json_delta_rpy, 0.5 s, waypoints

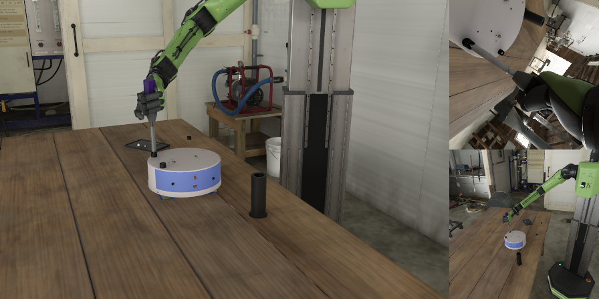R 478 -596 247, 69 -69 -22, 65 72 -24, 0, tips 36 65 102, 20 38 68, 5 38 67, -9 33 64. Base. Camera 1628 -307 508, -95 -3 -31, -3 100 -1

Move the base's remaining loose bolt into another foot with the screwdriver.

{"arm": {"position": {"x": -14.2, "y": 5.5, "z": 6.0}, "rotation": {"roll": 1.3, "pitch": -6.7, "yaw": 9.6}, "thumb": {"thumb_x": -1.8, "thumb_y": 6.2, "thumb_z": -3.2}, "index": {"index_x": 1.0, "index_y": 7.3, "index_z": -13.4}, "middle": {"middle_x": 0.6, "middle_y": 7.1, "middle_z": -12.3}, "ring": {"ring_x": -0.7, "ring_y": 7.9, "ring_z": -15.6}}}
